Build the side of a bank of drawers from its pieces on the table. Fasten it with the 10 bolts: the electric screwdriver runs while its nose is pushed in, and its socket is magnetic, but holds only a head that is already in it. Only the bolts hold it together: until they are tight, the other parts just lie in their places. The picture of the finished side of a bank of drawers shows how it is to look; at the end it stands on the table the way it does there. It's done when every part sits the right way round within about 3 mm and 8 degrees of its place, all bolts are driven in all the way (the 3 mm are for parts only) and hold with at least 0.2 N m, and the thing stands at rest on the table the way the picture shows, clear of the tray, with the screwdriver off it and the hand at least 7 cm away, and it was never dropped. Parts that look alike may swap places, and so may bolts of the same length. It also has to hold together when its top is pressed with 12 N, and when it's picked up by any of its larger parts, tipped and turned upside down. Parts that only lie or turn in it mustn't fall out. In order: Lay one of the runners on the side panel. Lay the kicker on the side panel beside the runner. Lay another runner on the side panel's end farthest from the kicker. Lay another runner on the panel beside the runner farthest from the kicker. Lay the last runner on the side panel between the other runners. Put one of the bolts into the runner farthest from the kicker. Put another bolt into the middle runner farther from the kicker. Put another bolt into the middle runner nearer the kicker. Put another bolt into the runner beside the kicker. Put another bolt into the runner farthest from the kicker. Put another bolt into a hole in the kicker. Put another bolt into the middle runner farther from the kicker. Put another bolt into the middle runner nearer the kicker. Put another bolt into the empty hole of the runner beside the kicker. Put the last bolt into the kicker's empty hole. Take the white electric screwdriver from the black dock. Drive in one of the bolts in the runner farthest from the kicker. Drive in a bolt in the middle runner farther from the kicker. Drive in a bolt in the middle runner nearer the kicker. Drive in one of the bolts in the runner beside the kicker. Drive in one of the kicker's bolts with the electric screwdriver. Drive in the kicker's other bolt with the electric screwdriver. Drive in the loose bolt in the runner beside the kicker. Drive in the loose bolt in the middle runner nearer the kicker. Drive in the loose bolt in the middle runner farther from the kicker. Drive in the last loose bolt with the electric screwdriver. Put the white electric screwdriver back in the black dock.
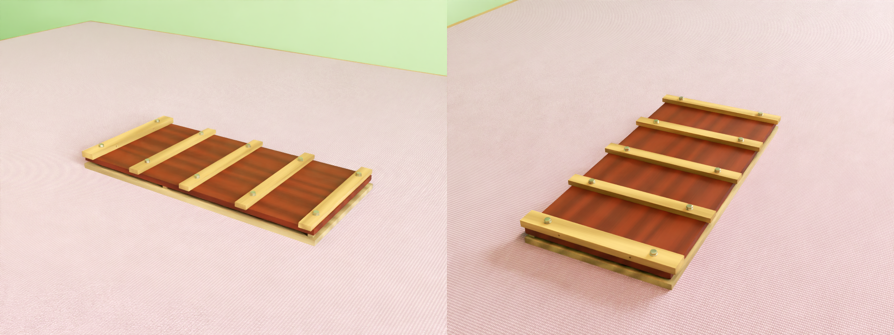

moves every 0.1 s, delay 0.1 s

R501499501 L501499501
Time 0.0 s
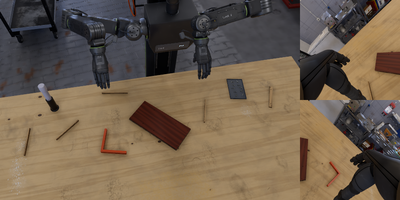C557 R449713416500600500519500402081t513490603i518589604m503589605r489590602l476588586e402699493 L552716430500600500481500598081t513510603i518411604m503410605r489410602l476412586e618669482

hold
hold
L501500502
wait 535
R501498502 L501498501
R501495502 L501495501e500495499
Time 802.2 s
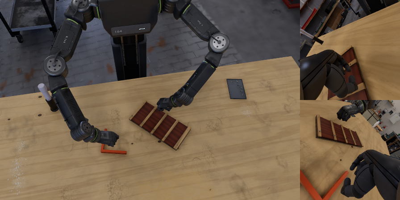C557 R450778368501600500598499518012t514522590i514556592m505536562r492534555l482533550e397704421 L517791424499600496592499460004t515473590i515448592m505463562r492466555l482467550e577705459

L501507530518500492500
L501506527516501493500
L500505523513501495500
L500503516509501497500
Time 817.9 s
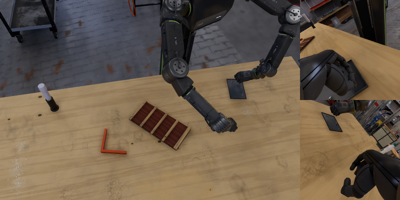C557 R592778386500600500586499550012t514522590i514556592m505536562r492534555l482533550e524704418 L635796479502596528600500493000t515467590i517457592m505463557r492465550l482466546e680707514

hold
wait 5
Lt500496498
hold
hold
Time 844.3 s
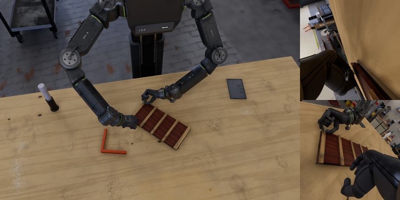C557 R473784393501600500595499532012t514522590i514556592m505536562r492534555l482533550e410705432 L488796437428542445558495419000t515467591i516457592m505463559r492466552l482467548e587743479

hold
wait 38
B500500499
B500501498
hold
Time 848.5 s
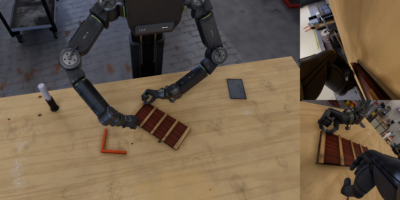C557 R473784393501600500595499532012t514522590i514556592m505536562r492534555l482533550e410705432 L488796437428542445558495419000t515467590i516457592m505463559r492466552l482467548e587743479

hold
hold
hold
hold
hold
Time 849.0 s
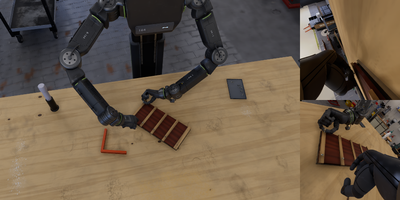C557 R473784393501600500595499532012t514522590i514556592m505536562r492534555l482533550e410705432 L488796437428543446558495419000t515467590i516457592m505463559r492466552l482467548e587743479

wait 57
B500501499
hold
hold
hold
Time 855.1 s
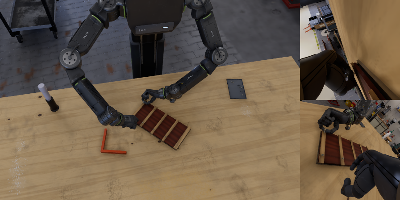C557 R473784393501600500595499532012t514522590i514556592m505536562r492534555l482533550e410705433 L488796437428543446558495419000t515467590i516457592m505463559r492466552l482467548e587743479

hold
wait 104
R500500501 L500500501
hold
hold
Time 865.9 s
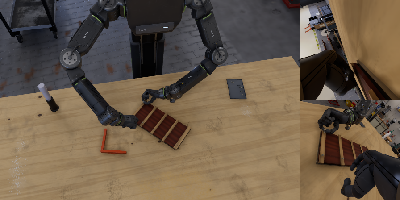C557 R473785393501600500595499532012t514522590i514556592m505536562r492534555l482533550e410705433 L488797437428543446558495419000t515467590i516457592m505463559r492466552l482467548e587743479

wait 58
Lt500499499
Lt500499500i500501500
Lt500501500i500499500
Lt500502500i500498500
Lt500503500i500497500
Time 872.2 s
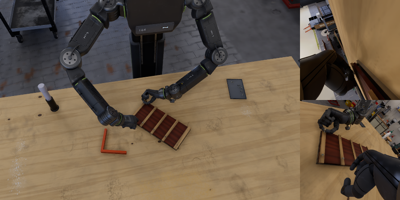C557 R473785393501600500595499532012t514522590i514556592m505536562r492534555l482533550e410705433 L488797437428542446558495419000t515467591i516456592m505463559r492466552l482467548e587743479

Lt500507500i499492500m500500501r500500501l500500501
Lt500505500m500500502r500500502l500500502
Lt500503500m500500503r500500502
Lr500500502
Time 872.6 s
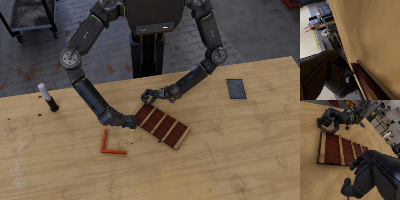C557 R473785393501600500595499532012t514522590i514556592m505536562r492534555l482533550e410705433 L488797437428543446558495419005t515473590i515449592m505463560r492466554l482467549e587743479

hold
hold
hold
hold
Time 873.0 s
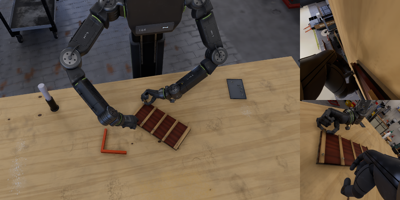C557 R473785393501600500595499532012t514522590i514556592m505536562r492534555l482533550e410705433 L488797437428542446558495419005t515473590i515448592m505463562r492466555l482467550e587743479

hold
hold
hold
hold
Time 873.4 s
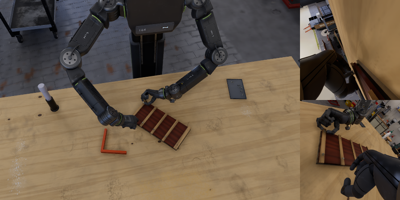C557 R473785393501600500595499532012t514522590i514556592m505536562r492534555l482533550e410705433 L488797437428542446558495419005t515473590i515448592m505463562r492466555l482467550e587743479

hold
hold
hold
hold
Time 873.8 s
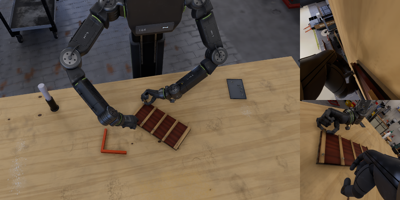C557 R473785393501600500595499532012t514522590i514556592m505536562r492534555l482533550e410705433 L488797437428542446558495419005t515473590i515448592m505463562r492466555l482467550e587743479

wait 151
L501498501
L501494501
L504489501501499500500
L510486501503497500500
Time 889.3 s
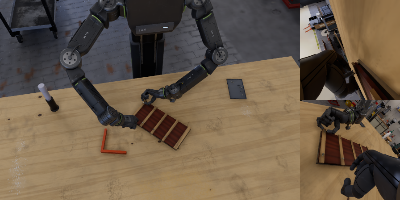C557 R473785393501600500595499532012t514522590i514556592m505536562r492534555l482533550e410705433 L488795437428542446558495419005t515473590i515448592m505463562r492466555l482467550e587743479

L518488501507494500500
L527491502510490500500
L535495503513488500500
L541498502515486500500
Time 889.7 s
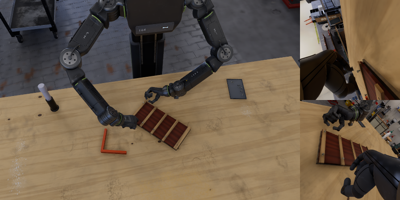C557 R473785393501600500595499532012t514522590i514556592m505536562r492534555l482533550e410705433 L496792437433548444565502424005t515473590i515448592m505463562r492466555l482467550e593739480

L543499502516485500500
L543499503516485500500
L543499503516485500500
L544499503516485500500
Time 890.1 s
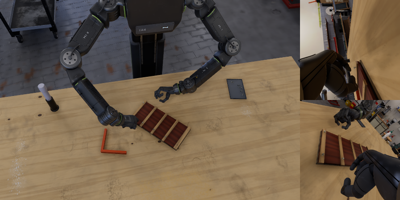C557 R473785393501600500595499532012t514522590i514556592m505536562r492534555l482533550e410705433 L511792438443560443578516439005t515473590i515448592m505463562r492466555l482467550e604735487

L545499503516484500500
L545500502516484500500
L544500502516484500500
L543499503516485500500
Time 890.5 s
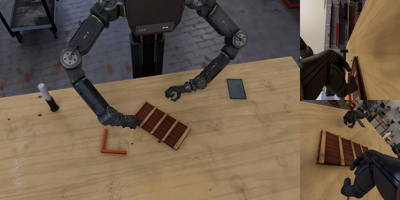C557 R473785393501600500595499532012t514522590i514556592m505536562r492534555l482533550e410705433 L528792438454571446588526460005t515473590i515448592m505463562r492466555l482467550e612729494

L543498504517485500500
L543498503517485500500
L544499502516484500500
L544501501516484499500
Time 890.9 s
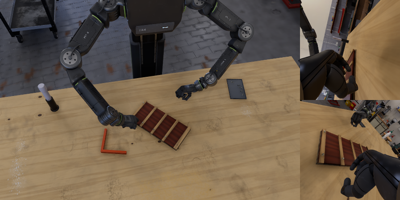C557 R473785393501600500595499532012t514522590i514556592m505536562r492534555l482533550e410705433 L544792439464581455593532483005t515473590i515448592m505463562r492466555l482467550e618722500

L545502501516484499500
L545501501517485499500
L545501502517485500500
L544500503516485500500
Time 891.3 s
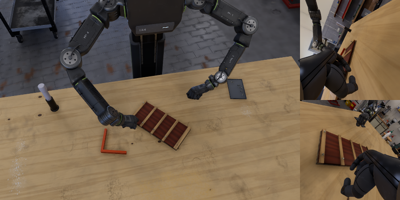C557 R473785393501600500595499532012t514522590i514556592m505536562r492534555l482533550e410705433 L560793440472590466594532509005t515473590i515448592m505463562r492466555l482467550e623715504

L544500503516484500500
L543500503516484499500
L543500502517484499500
L543500501517485499500
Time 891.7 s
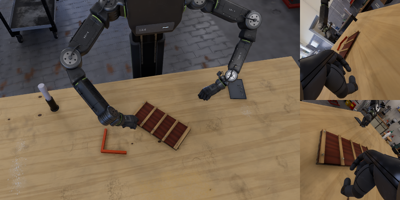C557 R473785393501600500595499532012t514522590i514556592m505536562r492534555l482533550e410705433 L576793441478595480590528533005t515473590i515448592m505463562r492466555l482467550e625709506

L544500501516485500500
L544500502516485499500
L545500502516484499500
L546500502517484499500
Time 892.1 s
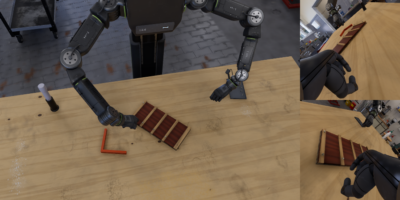C557 R473785393501600500595499532012t514522590i514556592m505536562r492534555l482533550e410705433 L592793442480598497582519554005t515473590i515448592m505463562r492466555l482467550e627705507

L545500502516485499500
L541500502515486499500
L535501502513488499500
L527502502510491500500
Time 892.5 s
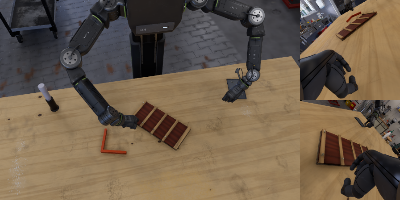C557 R473785393501600500595499532012t514522590i514556592m505536562r492534555l482533550e410705433 L608794442480597512570506571005t515473590i515448592m505463562r492466555l482467550e627703506

L518501501507494500500
L509500501
hold
hold
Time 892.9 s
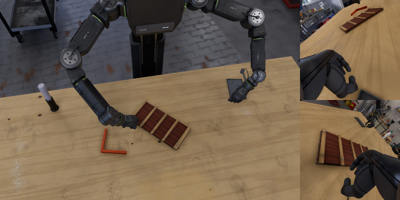C557 R473785393501600500595499532012t514522590i514556592m505536562r492534555l482533550e410705433 L615794443478596519565500576005t515473590i515448592m505463562r492466555l482467550e627704504

hold
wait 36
B498503500
B491513500
B482526501
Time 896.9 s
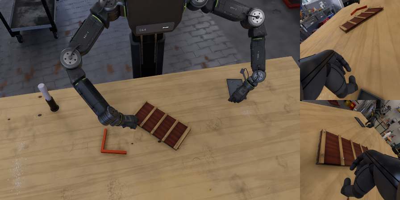C557 R473785393501600500595499532012t514522590i514556592m505536562r492534555l482533550e411705433 L615794443479596519565500576005t515473590i515448592m505463562r492466555l482467550e627704504

B475537501
R505496505 B471543501
B470544501
B473539501
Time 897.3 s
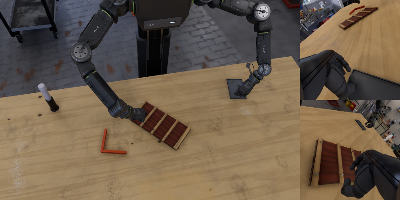C557 R486784406501600500595499532012t514522590i514556592m505536562r492534555l482533550e423705445 L627794456479596519565500576005t515473590i515448592m505463562r492466555l482467550e639704517

B480529501
B489515500
hold
hold
